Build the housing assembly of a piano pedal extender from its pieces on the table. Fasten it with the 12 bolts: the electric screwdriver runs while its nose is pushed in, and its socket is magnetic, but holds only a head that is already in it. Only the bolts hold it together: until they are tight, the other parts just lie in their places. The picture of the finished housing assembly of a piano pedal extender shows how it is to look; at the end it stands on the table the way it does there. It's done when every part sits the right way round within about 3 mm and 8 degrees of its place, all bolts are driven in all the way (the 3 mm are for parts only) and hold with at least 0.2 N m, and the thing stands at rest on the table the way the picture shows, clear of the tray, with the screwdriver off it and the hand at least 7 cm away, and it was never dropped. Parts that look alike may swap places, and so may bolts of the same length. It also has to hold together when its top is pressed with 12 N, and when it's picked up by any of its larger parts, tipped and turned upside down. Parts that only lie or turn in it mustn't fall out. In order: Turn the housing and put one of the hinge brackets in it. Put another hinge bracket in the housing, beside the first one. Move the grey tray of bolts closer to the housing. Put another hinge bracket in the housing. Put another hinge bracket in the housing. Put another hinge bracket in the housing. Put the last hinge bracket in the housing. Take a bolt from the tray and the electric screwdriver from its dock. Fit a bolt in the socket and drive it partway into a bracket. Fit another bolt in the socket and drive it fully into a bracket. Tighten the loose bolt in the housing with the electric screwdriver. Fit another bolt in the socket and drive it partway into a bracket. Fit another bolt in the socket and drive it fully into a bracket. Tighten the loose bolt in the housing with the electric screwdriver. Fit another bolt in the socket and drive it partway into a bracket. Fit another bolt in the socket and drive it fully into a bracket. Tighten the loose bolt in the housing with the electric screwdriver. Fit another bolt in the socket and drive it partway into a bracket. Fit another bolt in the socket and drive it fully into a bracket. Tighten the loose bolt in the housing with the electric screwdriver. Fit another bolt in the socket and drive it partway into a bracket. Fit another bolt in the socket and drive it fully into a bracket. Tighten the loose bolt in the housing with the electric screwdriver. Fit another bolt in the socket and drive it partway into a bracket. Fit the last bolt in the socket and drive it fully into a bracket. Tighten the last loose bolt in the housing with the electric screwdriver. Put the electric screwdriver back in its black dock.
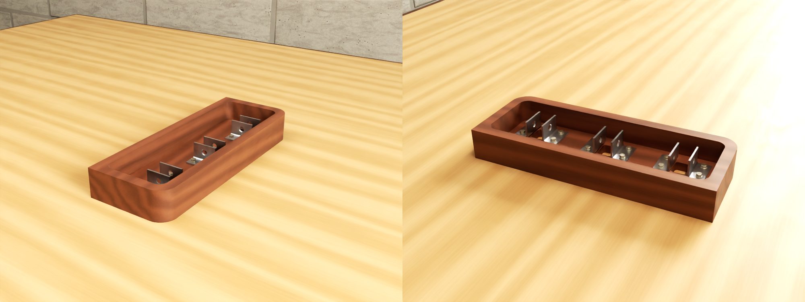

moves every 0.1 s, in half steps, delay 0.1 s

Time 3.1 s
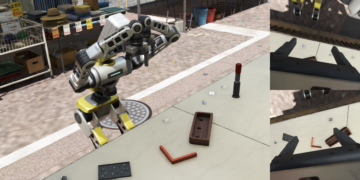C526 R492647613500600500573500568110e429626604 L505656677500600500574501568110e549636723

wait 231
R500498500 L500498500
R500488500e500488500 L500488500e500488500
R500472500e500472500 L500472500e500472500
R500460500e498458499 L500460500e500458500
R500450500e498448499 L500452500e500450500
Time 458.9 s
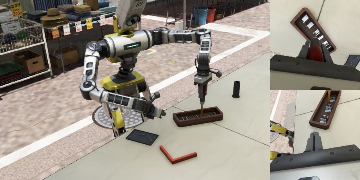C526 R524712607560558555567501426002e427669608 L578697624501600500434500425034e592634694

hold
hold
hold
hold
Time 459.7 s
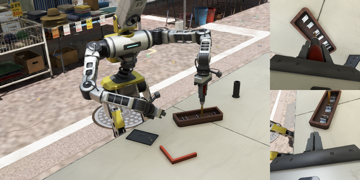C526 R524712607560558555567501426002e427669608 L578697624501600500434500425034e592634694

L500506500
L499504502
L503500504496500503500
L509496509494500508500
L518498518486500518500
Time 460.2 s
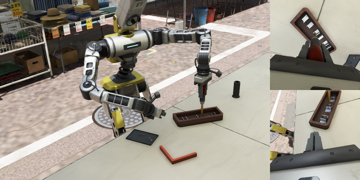C526 R524712607560558555567501426002e427669608 L579697624500600499434499425034e593634695

L526502527479500523500
L532504530477500526500
L533506528477502526500
L532508526480502526500
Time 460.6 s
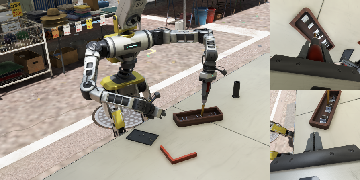C526 R524712607560558555567501426002e427669608 L584697629484597484436477427034e599638709

L528510524481500524500
L522506518484498518500
L516502513489500512500
L510496507494500508500
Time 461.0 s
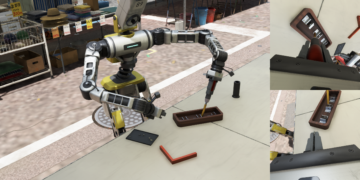C526 R524712607560558555567501426002e427669608 L591700634466589469442454432034e601643723

L504492502
L500486500
L498486499
L500492500499500502500
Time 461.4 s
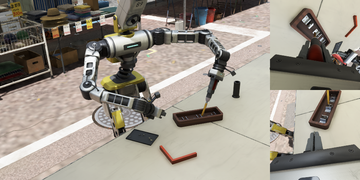C526 R524712607560558555567501426002e427669608 L591698635464587467444451433034e601643724

hold
hold
L499498502
hold
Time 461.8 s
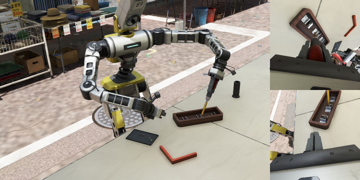C526 R524712607560558555567501426002e427669608 L591697635463587467444451433034e601643724

hold
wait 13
L500494500
L502488501
L499478502
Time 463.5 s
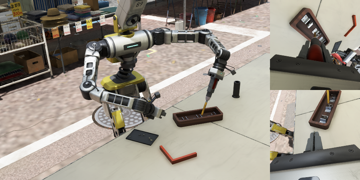C526 R524712607560558555567501426002e427669608 L591697635463587467444451433034e601643724

L496468503498500499500
L483458498499502497500
L463452492
L441452483499502497500e498476486
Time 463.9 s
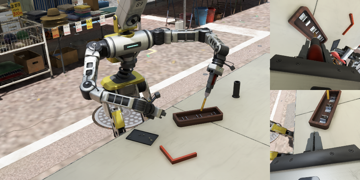C526 R524712607560558555567501426002e427669608 L587688634464587467443451434034e602640725

Re497504501 L423456475500504496500
L412458474500506496500e496478464
Re496504498 L409460475500504496500
L409460475498504495500e490472454
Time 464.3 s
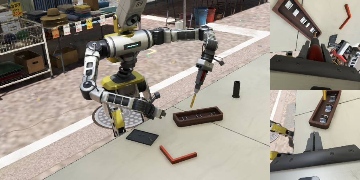C526 R524711606560558555567501426002e427669609 L571680630466588468439453436034e601637720

L408470477501504494500
L408472472500504496500
L410484473500506496500
L418490475500506496500
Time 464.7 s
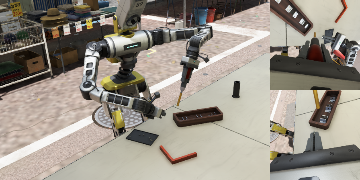C526 R524712607560558555567501426002e427669608 L551674624469590469435456437034e598631708

L428496478500504496500
L444502482499502497500
L461506484
L476508490
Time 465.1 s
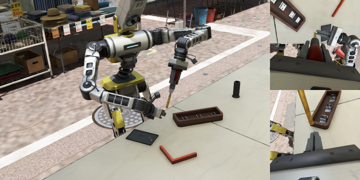C526 R524712607560558555567501426002e427669608 L536674619471591470432458439034e592629695

L489508494
L499504497
hold
hold
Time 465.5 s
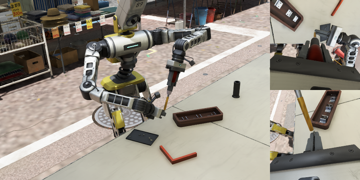C526 R524712607560558555567501426002e427669608 L535676618471591470432458439034e592629694

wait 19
L500500500
L502504496
L504506493
R500498500 L503504495
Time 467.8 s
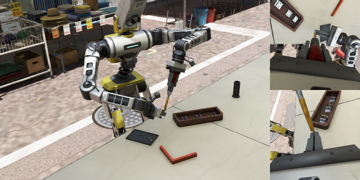C526 R524712607560558555567501426002e427669608 L535677618471591470432458439034e592630694

L501502498
L498502499
L496504498
hold
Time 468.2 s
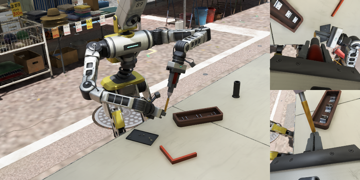C526 R524712607559559555567501426002e427669608 L535677617471591470432458439034e592630693

hold
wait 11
L500502500500502500500
L498502499497510496500
L498502499495520493500
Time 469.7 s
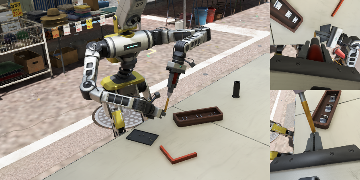C526 R524712607559559555567501426002e427669608 L535678617471591470432458440034e591630693

L498502499497506496500e498494499
L500500500504484505500
L499498502509472509500
L499498502511470510500
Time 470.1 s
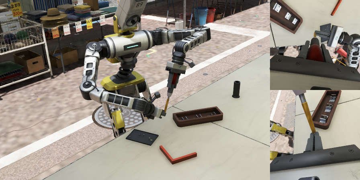C526 R524712607559559555567501426002e427670608 L535678617471591470430459441034e591630693

L497500501505480507500
L498500499503492504500
hold
hold
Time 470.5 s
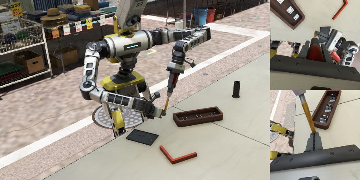C526 R524712607559559555567501426002e427669608 L534678617471591470442459430034e591629693

hold
hold
hold
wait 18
R500500500500502500515
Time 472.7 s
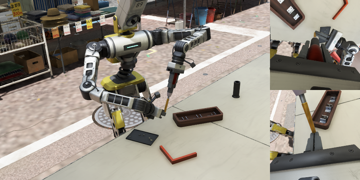C526 R524712607559559555567501426002e427669608 L534678617471591470442459429034e591629693

R500500500500502500512
R500502500500500500500
hold
hold
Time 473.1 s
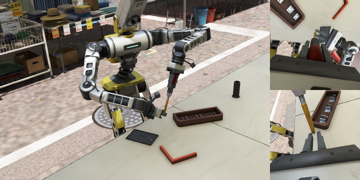C526 R524712607560558555567501426014e427670608 L534678617471591471442459429034e591629693

hold
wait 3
R498500499
R496496495 L501496503
R490492493 L503492504
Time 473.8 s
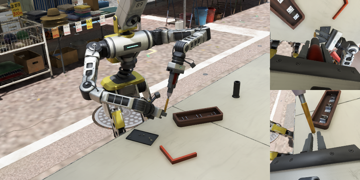C526 R523712606560558555567501426014e426669608 L534678617471591471442459429034e591629693

R484488487501502503500 L511486506501500498500
R475488483500506509500 L524484506505500496500
R462492478498512521497 L539488507509500491500
R448502475499520536507 L553496510514500487500
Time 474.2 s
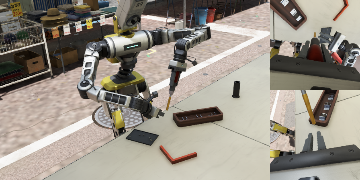C526 R519709603558562553564504424013e424668608 L538676618473592473441462428034e592628694

R437512474498530546500 L562504510516500483500
R428520474494538554500 L568512509516500482500
R424524473493544557500 L569518507519500481500
R424530473491548556500 L567524506518500482500
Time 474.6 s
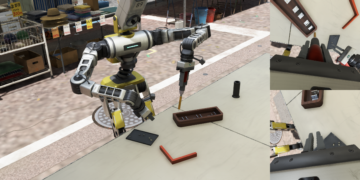C526 R505713597543582538539521410011e416659606 L552677620485598485438479425034e591626694

R422534472486552553500 L563528506516500483500
R421534474480554551500 L554532508515500485500
R426536477480552546500 L542534506511500488500
R435540477480548537500 L529536504507500490500
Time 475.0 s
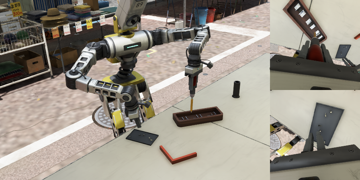C526 R487720592518597514493516402011e410652606 L565684621497600497436496423034e590627692

R447540481482538529500 L517534502e498506495
R463536489487526520500 L506530501501500498500
R480532494492516511500 L500520500
R492528498 L499514502
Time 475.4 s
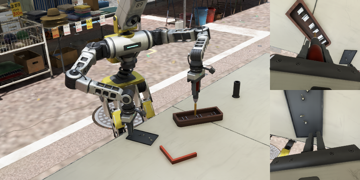C526 R477728588501600501466501406011e410652606 L569692622501600499436500423034e590629691

R498522499 L500506500
R500514500
R500508500
hold
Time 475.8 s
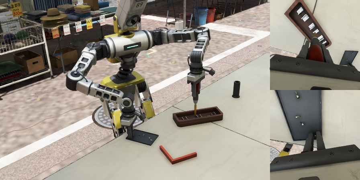C526 R477733588500600500464500407011e411654606 L569693622501600499436500423034e590630691

hold
hold
hold
hold
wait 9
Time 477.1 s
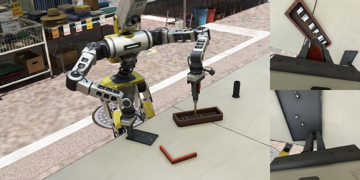C526 R477733588500600500465500407011e411654606 L569693622501600499436500423034e590630691

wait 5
R500500500500500500497
hold
R500500500500500500497
hold
